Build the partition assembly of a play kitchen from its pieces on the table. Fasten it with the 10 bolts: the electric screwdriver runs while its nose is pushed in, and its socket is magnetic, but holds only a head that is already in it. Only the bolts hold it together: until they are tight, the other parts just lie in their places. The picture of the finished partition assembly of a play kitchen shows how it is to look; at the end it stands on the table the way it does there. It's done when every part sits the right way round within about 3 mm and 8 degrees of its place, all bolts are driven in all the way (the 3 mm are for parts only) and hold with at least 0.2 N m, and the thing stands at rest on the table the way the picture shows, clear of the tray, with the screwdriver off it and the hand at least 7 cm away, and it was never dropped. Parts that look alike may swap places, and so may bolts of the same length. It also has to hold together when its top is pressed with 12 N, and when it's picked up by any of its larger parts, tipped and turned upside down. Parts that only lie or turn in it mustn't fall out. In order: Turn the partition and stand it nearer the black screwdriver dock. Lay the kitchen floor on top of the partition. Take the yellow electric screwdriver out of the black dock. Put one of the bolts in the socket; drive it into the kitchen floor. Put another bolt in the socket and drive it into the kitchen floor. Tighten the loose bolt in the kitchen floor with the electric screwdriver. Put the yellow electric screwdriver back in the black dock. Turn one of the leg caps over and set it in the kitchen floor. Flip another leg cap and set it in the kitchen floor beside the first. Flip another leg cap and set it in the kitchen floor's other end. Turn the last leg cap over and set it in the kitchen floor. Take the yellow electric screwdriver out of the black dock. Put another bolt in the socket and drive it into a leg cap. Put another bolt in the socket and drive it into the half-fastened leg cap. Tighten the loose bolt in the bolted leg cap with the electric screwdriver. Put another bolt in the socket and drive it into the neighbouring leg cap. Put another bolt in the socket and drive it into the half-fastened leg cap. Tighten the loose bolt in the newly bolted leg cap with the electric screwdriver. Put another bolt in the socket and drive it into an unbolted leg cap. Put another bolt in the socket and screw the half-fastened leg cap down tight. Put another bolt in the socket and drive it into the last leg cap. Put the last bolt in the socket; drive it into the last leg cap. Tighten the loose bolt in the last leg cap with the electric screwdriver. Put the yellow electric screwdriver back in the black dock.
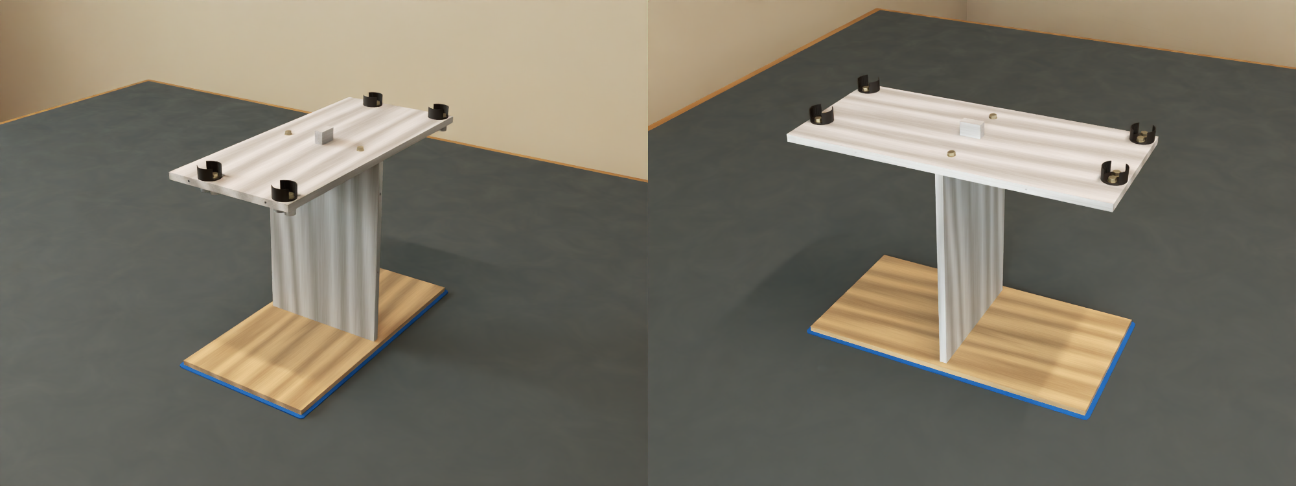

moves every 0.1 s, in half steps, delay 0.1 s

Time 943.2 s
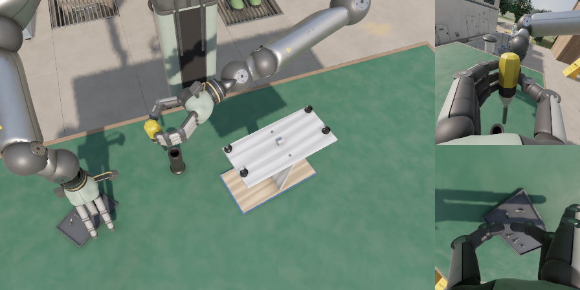C561 R416709322499600501541501409008t500486629i523598633m500512631r477600631e383613381 L467650344420514441440486578027t500524644i523479646m500480646r477480647e588626428

R504486500498524499500 Lr500516493
R506490501499536497500e499498497
R506492501499550497500
R507494499499558497500i500504496 Lr500516494
R510498498499564497500
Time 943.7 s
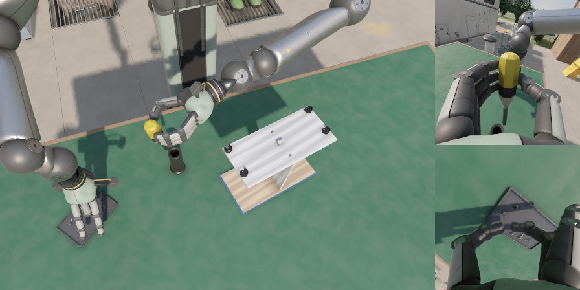C561 R417707321501600500509500400008t500486629i523598633m500512631r477600631e382613381 L467650344420514441440486578027t500524644i523480646m500480646r477480646e588626428

R510502498501566498500
R510504498503566499500e517506492
R510506498505566498500i500504496e518500484
R511504496505564498500i500506494
R510506498507558499500
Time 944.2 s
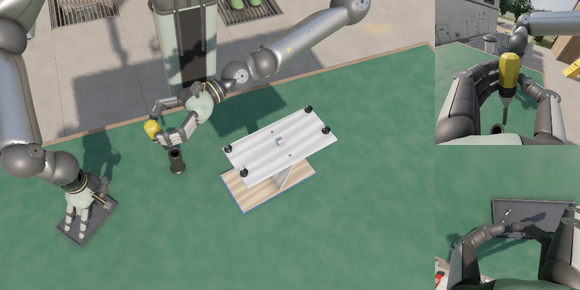C561 R419708319503600502449503414008t500486629i523598633m500512631r477600631e385615381 L467650344420514441440486578027t500524644i523480646m500480646r477480646e588626428

R508504497506550501500
R505502498504536500500i500504496
R504500500503522499500
R504498502500512500500
R501498503
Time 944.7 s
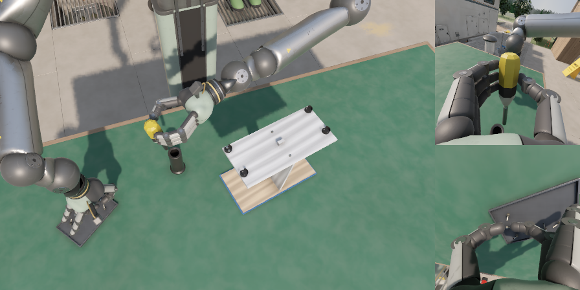C561 R421710318505600505421507438008t500486629i523599633m500512631r477600631e389617379 L467650344420514441440486578027t500524644i523480646m500480646r477480646e588626428

hold
Ri500504496
Li500514495
hold
hold
Ri500504496
hold
hold
hold
Ri500504496
hold
Ri500506494
hold
hold
Ri500504496
hold
hold
Lr500515495
hold
Ri500504496
hold
hold
hold
Ri500504496
hold
hold
hold
Ri500504496
hold
hold
hold
Ri500504496
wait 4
Ri500504496
hold
hold
hold
Ri500504497
hold
